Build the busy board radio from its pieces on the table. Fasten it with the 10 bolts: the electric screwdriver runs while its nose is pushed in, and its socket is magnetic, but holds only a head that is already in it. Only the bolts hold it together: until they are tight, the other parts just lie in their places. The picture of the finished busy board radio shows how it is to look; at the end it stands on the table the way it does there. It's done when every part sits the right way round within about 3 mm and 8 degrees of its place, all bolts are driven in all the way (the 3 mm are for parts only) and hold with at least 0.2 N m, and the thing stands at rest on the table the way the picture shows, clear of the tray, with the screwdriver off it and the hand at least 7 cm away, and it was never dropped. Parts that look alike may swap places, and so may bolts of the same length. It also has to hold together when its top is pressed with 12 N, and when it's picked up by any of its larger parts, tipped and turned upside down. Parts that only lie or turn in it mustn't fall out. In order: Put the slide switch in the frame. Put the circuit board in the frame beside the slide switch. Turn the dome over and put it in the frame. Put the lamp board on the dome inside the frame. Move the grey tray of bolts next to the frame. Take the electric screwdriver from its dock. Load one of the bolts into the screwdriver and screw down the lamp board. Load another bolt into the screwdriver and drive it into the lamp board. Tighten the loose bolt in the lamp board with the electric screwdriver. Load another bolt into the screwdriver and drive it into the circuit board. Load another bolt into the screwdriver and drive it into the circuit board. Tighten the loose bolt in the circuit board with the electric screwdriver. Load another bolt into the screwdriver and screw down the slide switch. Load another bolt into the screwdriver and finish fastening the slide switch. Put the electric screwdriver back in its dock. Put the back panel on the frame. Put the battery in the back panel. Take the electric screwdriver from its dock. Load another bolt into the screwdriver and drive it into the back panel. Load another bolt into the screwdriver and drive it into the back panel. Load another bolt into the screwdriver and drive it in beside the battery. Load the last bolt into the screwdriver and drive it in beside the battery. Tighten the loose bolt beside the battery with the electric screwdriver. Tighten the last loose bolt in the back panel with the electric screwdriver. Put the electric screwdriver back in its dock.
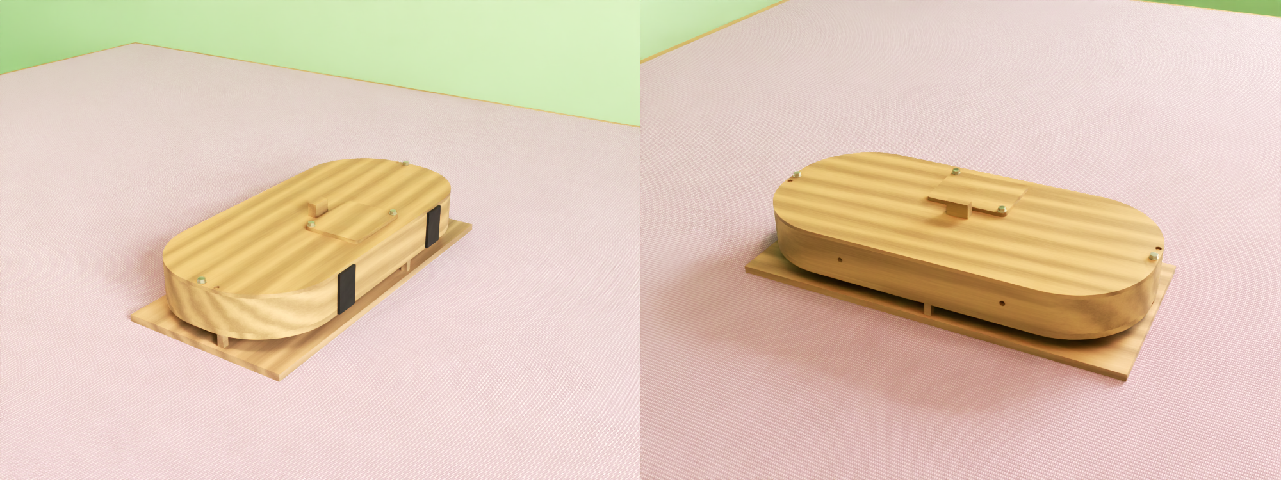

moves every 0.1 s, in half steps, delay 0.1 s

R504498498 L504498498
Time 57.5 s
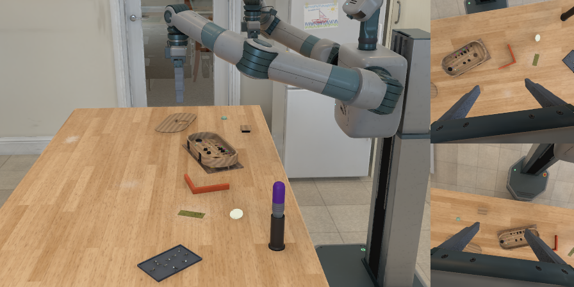C521 R539614771500600500502500400128e566586841 L471620673500600500502500400128e531576617

hold
hold
R501498498
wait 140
B501500500
B508500500
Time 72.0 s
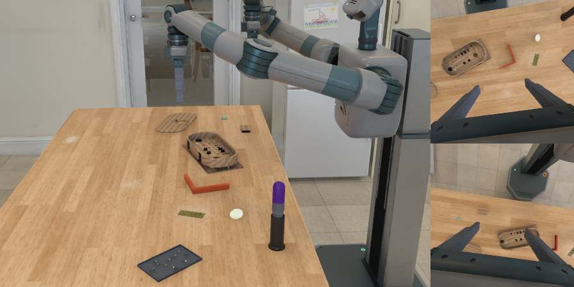C521 R539614771500600500502500400128e566586841 L471620673500600500502500400128e531576617

B520499500
L497502498 B531499500
B537499500
B536499500
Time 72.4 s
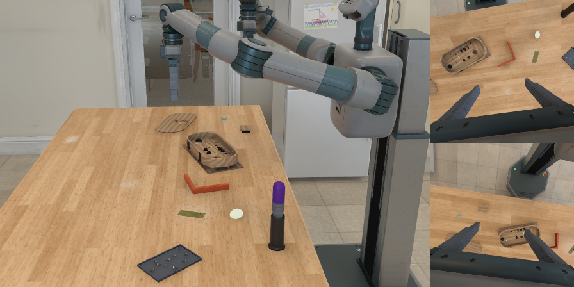C521 R532614771500600500502500400128e558586841 L464619673500600500502500400128e524576618

B528499500
B515500500
hold
hold
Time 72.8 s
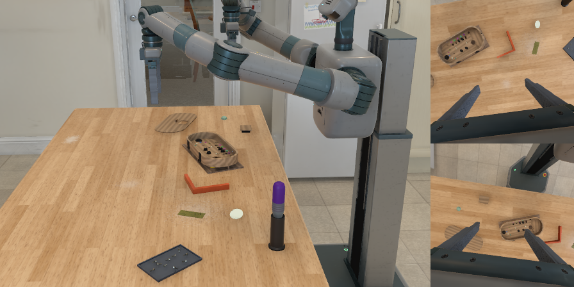C521 R519615771501600500502500400128e547586841 L450621673501600500502500400128e512576617

hold
hold
hold
hold
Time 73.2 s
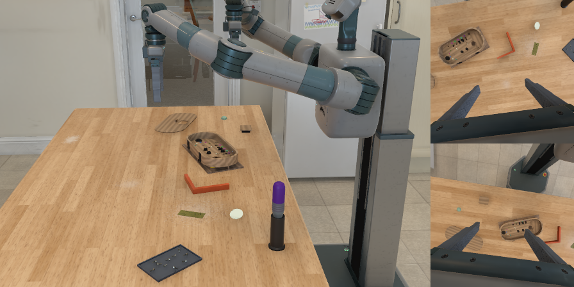C521 R520614771500600500502500400128e547586841 L452620673500600500502500400128e512576618

hold
hold
hold
hold
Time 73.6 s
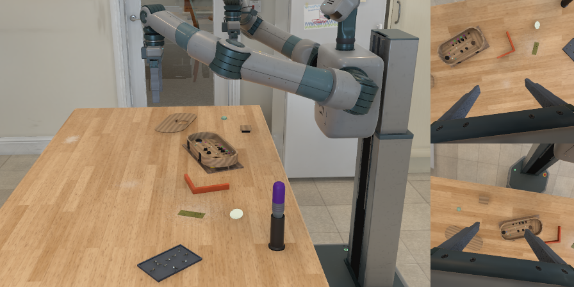C521 R520614771500600500502500400128e547586841 L452620673500600500502500400128e512576618

hold
hold
hold
hold
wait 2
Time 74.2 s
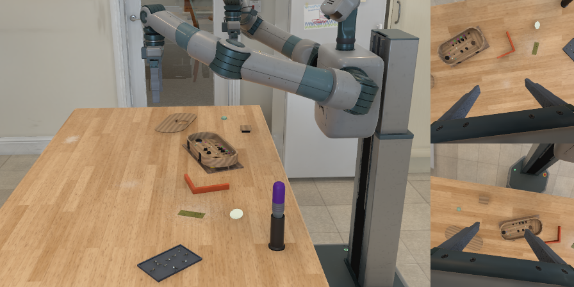C521 R520614771500600500502500400128e547586841 L452620673500600500502500400128e512576618

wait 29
L504500493
L508504482497496501500e505492491
L514510464496490500496e510486474
L523516439491484500500e519476455
L531522414488478500496e527476437
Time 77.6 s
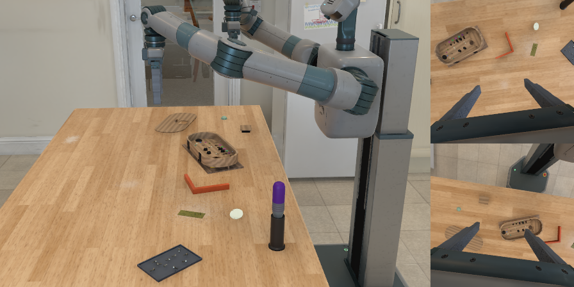C521 R520614771500600500502500400128e547586841 L453621670500600498505498400124e513575616

L541530392485474498500
L547536377482470499497
L550540372482468499500
L548540371481468501496e533508413
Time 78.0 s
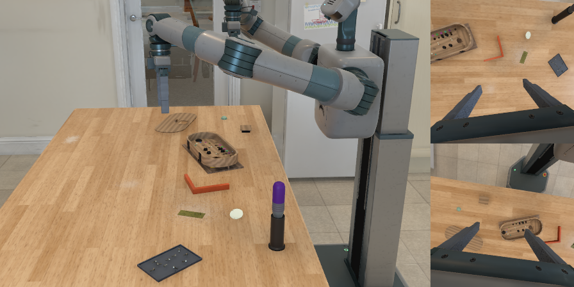C521 R520614771500600499502499400128e547586841 L458626653501599489520489403117e518572603

L547538370481468501500e540490422
L546536367481468501496e546484427
L549534365480468502500
L551536366480468502497
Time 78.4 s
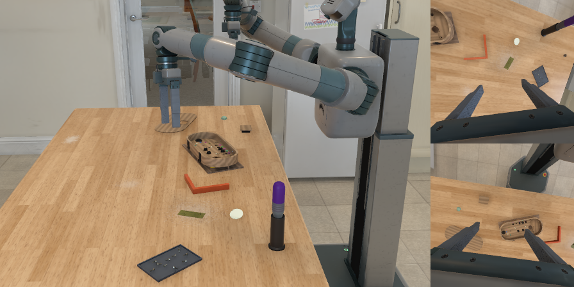C521 R520614771500600500502500400128e547586841 L466633631503598479538479410109e525571588

L550538367479468504500
L549542369479468504496
L548542368478468506500e545518433
L548540368478468506496
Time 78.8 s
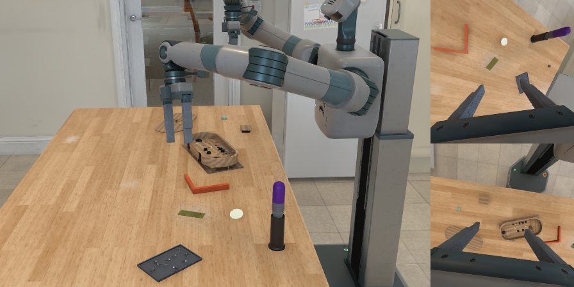C521 R520614771500600500502500400128e547586841 L473640610505595469554471421102e533573575

L548538371479468509500
L548536371479470509497
L546536372479470509500
L546534372478470510496e549524447
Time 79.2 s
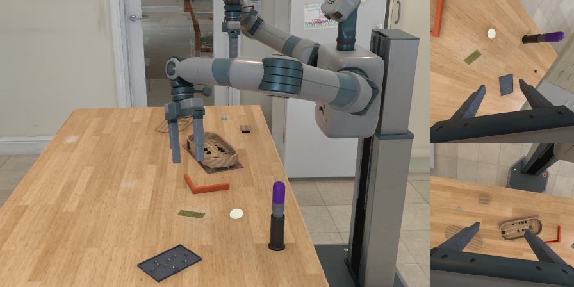C521 R520614771500600500502500400128e547586841 L481646588507591459568465436095e541576564

L546536372478470510500
L547534373477472512496
L546534374477472512500
L546536374476472514496
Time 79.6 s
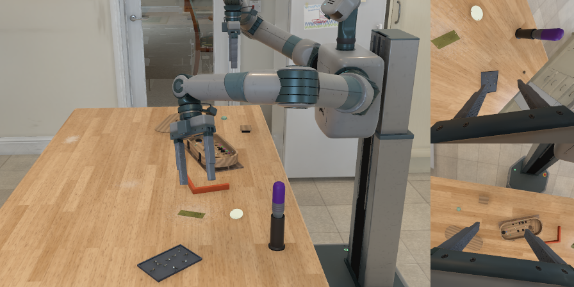C521 R520614771500600500502500400128e547586841 L488652567509586449580463453087e550581555

L547536373476472514500e552532458
L547538373478474515497
L546538372477474517500
L546538372477476517496
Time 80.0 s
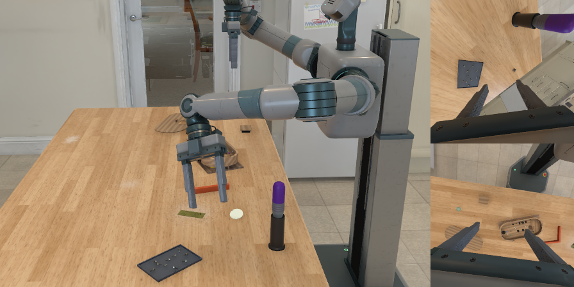C521 R520614771500600500502500400128e547586841 L495659546512579440589465471080e559586547

L546536372476476518500
L546534372476476518496e551534471
L545532373475476520500
L545530373475476520497e550546473
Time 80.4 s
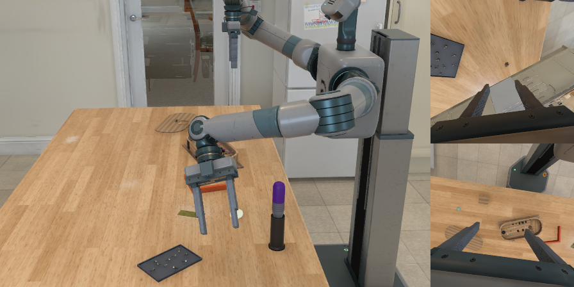C521 R520614770500600500502500400128e547586841 L502665524513572432595472488072e569593541

L546530374476478521500
L547532373476480521496
L547534373476480521500
L545534376474480522496e537542487
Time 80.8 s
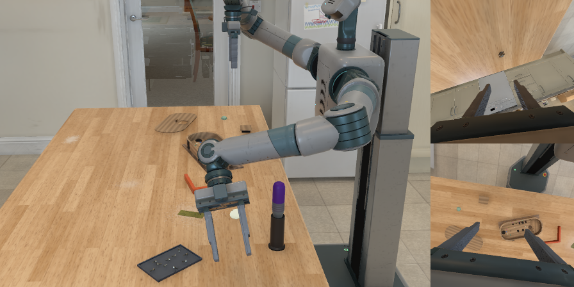C521 R520614770500600500502500400128e547586841 L509671503514564425598482504065e578600536

L543536384476482521500
L539542396477484519500
L532548412482488515500
L524556433486490513500e496530500
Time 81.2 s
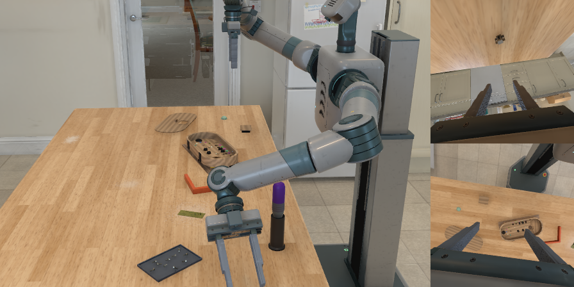C521 R520614770500600500502500400128e546587841 L515678484516556419599495516061e584607534

Re499494502 L516560461
L508556482495498504503e484522504
Re499494502 L506544494
L507532499499500502497e492520502
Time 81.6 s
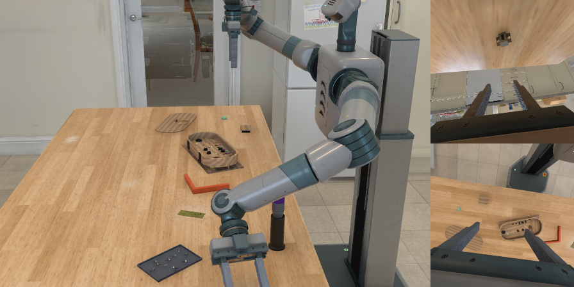C521 R520614770500600500502500400128e546586841 L518687477517553417598500520064e582610535

Re499494502 L502514501
Le500512500
Re499496502 L501498503
Le500510500
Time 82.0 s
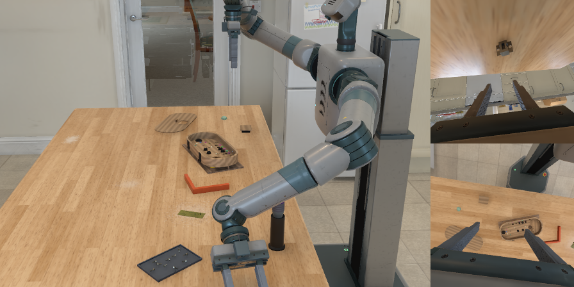C521 R520614770500600500502500400128e546586841 L518691477516553417598501520060e581611535

hold
hold
hold
hold
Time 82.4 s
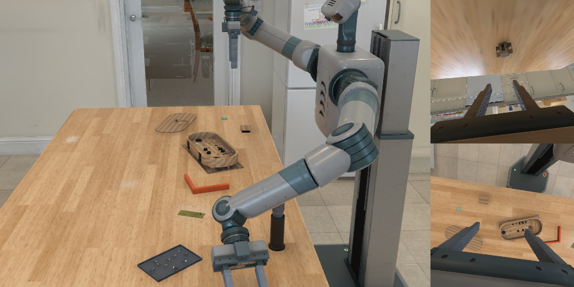C521 R520614770500600500502500400128e546587841 L518691477516553417598501520060e581612535

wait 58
L502492504503500502500
L500486509508500502497
L499482522519498506507
L498484540533494512490
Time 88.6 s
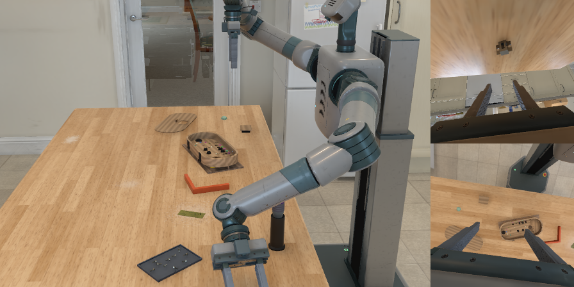C521 R520614770500600500502500400128e546587841 L518690478516555418598501520057e582612535

L498488564553490521496
L494494587570486526493
L492498603584482530500
L487498615592480529495
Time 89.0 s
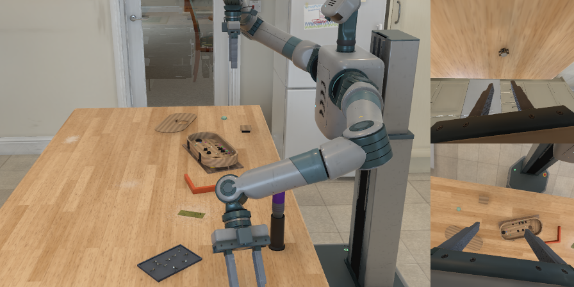C521 R520614770500600500502500400128e546587841 L518689488513578439596504526048e589610533

L486500614590480528500
L486504605581482523500
L490512582565486519500
L492518558546490512500
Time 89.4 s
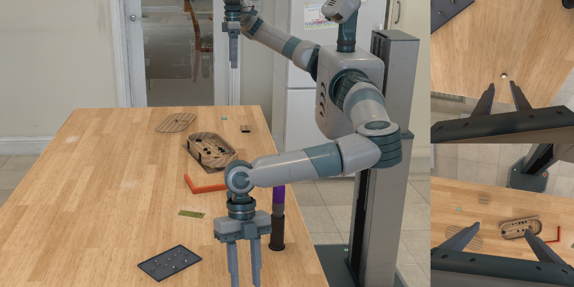C521 R520614770500600500502500400128e546587841 L516690505504599483592503538043e596610532

L496520535527494509500
L498520520514496503500
hold
hold
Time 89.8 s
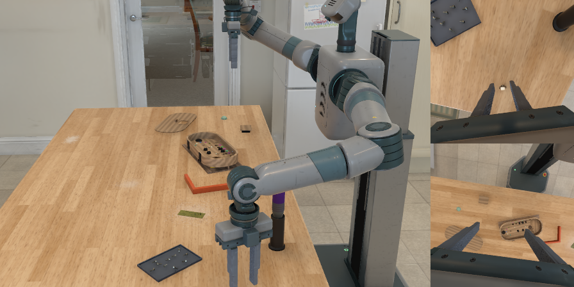C521 R520614770500600500502500400128e546587841 L515694511500600500591500542043e597611532

hold
hold
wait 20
L501498503499500502497
L502500501
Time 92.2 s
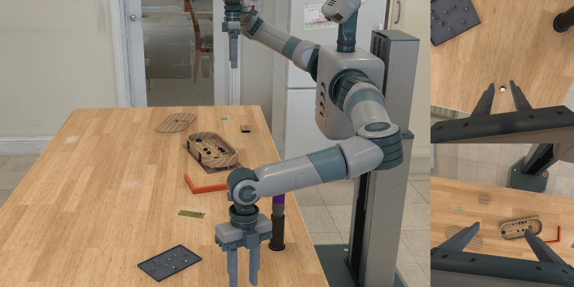C521 R520614770500600500502500400128e546587841 L515694511500600500591500542043e596611532

L502502501500500500497
L502502501500502500500
L502504501500502500497
L502506501
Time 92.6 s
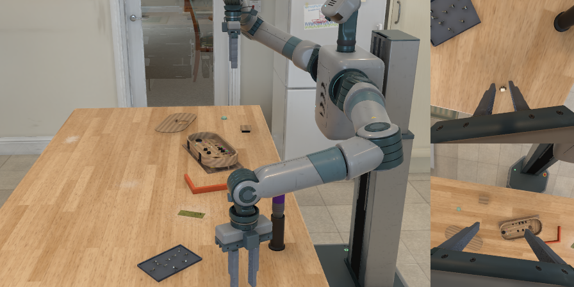C521 R520614770500600500502500400128e546587841 L515695511500600500591500542034e596611532

L502508501500500500497
L502510501
L501510503499500502497
L501510503
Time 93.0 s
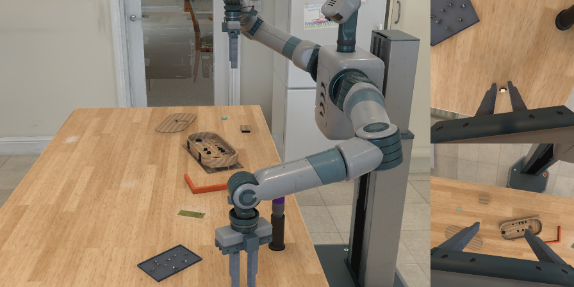C521 R520614770500600500502500400128e546587841 L515697511500600500591500541028e596611532

L501510503500500500497
L502510501
L502510501500500500497
L502508501
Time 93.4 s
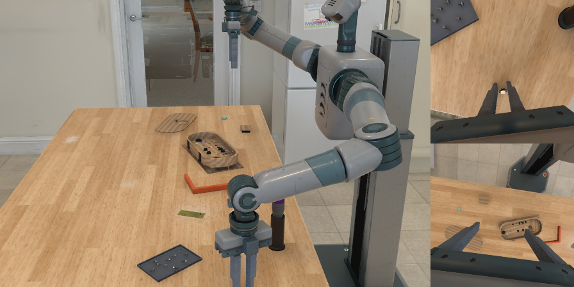C521 R520614770500600500502500400128e546587841 L514699511500600500591500541022e596611532

L503506502
L503504502
hold
L502496501
L502496501500500500503
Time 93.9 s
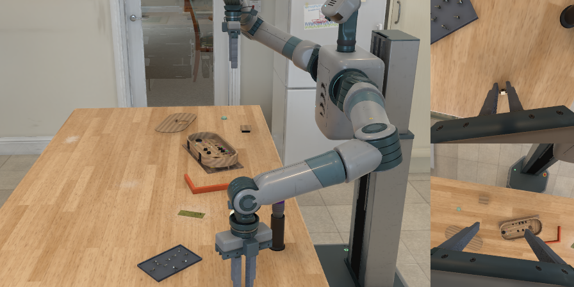C521 R520614771500600500502500400128e546587841 L514700511500600500591500541022e595612532

L502496501500500500503
L502496501500500500497
hold
L501496503500500500497
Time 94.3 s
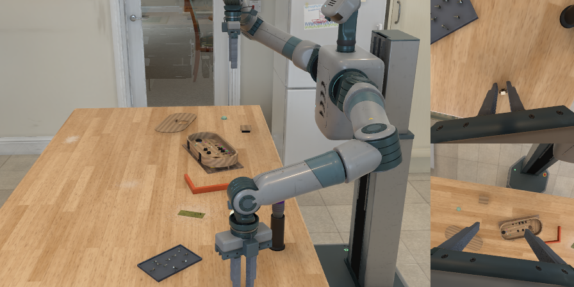C521 R520614770500600500502500400128e546587841 L515700511500600500591500541022e595612532

L502498501
hold
L503498499500500500497
hold
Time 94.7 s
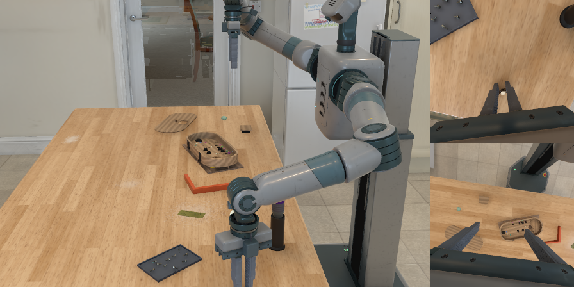C521 R520614770500600500502500400128e546587841 L514700511500600500591500541019e595612532

L503498499500500500497
hold
L502498501499500502497
hold
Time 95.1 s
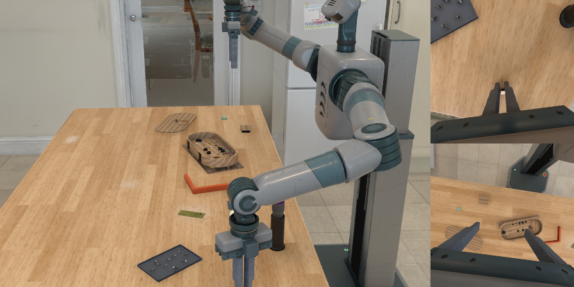C521 R520614770500600500502500400128e546587841 L515700511500600500591500541013e595612532

L502498501500500500497
hold
hold
hold
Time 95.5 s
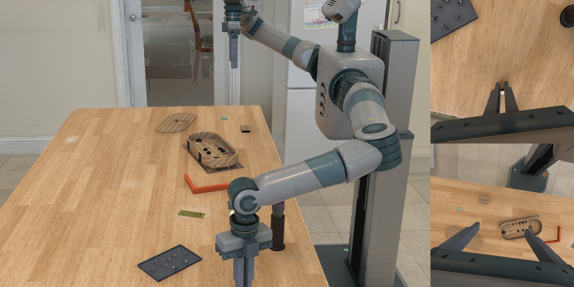C521 R520614770500600500502500400128e546587841 L515700511500600500591500541011e595612532

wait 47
L502496501499500502496
L502488501499500502504
L502478501
L501462505
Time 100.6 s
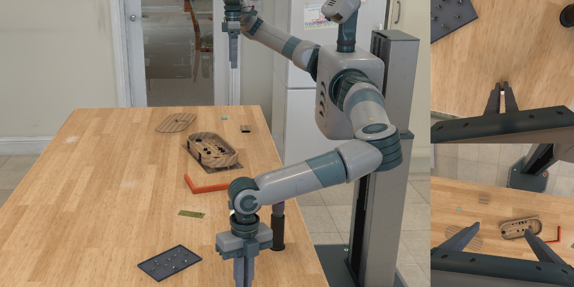C521 R520614770500600500502500400128e546587841 L515699511499600500591500541010e596612532

L500448512500502500500
L500438525502510501500
L499436543503518502500
L495442569505530503500
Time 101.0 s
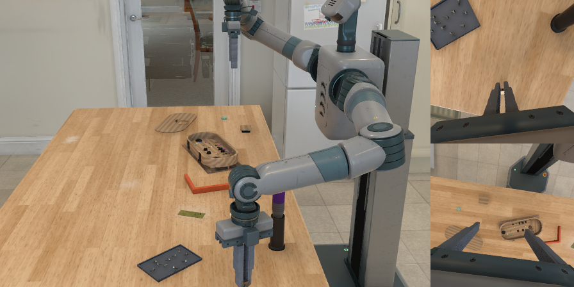C521 R520614770500600500502500400128e546587841 L514691513499600500592501539010e598611531

L491452592508538507500
L488458613509548508500
L488464627510554510500
L486466633510556510500
